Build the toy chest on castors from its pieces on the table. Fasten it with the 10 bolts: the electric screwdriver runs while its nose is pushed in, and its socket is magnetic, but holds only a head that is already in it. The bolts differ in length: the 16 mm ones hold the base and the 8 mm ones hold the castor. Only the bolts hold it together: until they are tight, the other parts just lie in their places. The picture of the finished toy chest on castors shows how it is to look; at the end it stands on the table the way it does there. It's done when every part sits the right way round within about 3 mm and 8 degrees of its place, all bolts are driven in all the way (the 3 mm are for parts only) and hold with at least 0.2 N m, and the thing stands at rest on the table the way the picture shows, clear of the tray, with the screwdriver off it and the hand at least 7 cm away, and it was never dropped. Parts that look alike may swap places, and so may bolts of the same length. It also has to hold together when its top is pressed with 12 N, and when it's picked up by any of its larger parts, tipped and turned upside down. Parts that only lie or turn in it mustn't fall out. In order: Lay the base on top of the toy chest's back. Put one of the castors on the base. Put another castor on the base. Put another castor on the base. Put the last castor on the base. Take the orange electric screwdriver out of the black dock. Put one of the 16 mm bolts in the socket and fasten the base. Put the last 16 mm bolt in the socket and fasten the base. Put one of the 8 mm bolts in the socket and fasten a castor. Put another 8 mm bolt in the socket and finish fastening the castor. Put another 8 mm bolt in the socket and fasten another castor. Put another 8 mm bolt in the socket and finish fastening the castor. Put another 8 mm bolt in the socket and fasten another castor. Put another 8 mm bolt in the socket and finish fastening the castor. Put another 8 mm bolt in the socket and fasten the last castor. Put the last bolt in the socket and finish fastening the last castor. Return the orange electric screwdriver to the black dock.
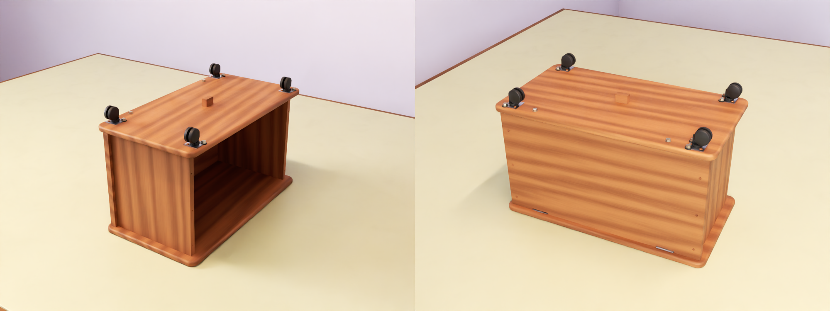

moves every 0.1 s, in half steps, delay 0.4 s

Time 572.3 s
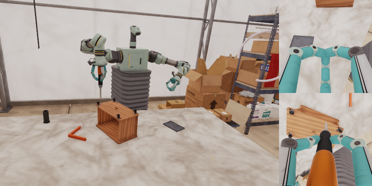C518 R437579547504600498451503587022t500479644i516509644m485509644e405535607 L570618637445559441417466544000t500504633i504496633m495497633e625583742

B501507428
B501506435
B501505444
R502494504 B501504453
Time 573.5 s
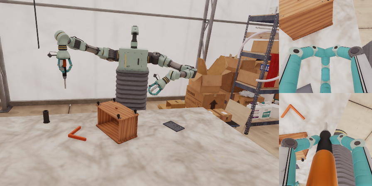C518 R368580588503600497496503600022t500479644i516509644m485509644e366535659 L527618607424559473446466577000t500504633i504496633m495497633e623583672

hold
hold
hold
hold
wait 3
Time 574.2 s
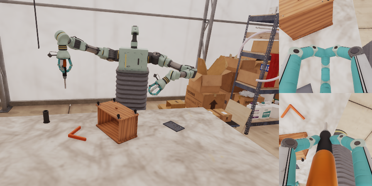C518 R369579588503600497496503600022t500479644i516509644m485509644e366535659 L528618607424559472446466577000t500504633i504496633m495497633e623583672

Rm531483475
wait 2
L504500500
L513506499503498497500
L526516494507498491500
L545528488512496482500
L563540480518494475500
L581554475524490468500
L594564470526488463500t500485488i482512481m520511481
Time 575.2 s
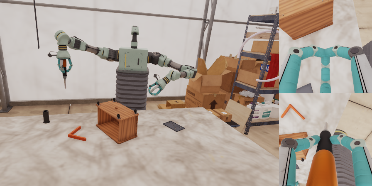C518 R369579588503600497496503600022t500479644i516509644m485509644e366535659 L528618607425560473445466577000t500504633i504496633m495497633e623583672

L600568465527486461500t500484486i481513479m521512479
L604572463525486457500i480513479
L603572461527484456500t500485487i482512480m520511480
L601572462525484455500t500486488i483511482m519511482
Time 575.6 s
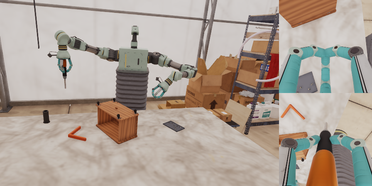C518 R369579588503600497496503600022t500479644i516509644m485509644e366535659 L538625604433571476439466572000t500504633i504496633m495497633e623582671

L601572462525482455500t500492493i489508489m512507489
L601572462523482456500t500500498i499502497m502501497
L601574462523482456500t500505500i504499500m497498500
L601574462522482454500t500505500i505498500m496497500
